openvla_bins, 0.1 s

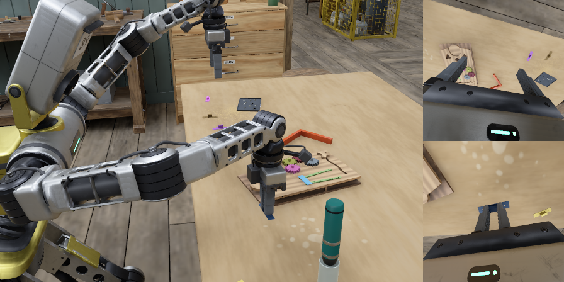R 132 156 1046, 4 90 43, 24 41 -88, 17. L 13 -220 1325, 5 90 44, -10 -43 90, 110. Base. Camera 691, -4 -90 -43

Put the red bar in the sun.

128 128 128 128 128 128 29 128 128 128 128 128 128 255 128 128 128
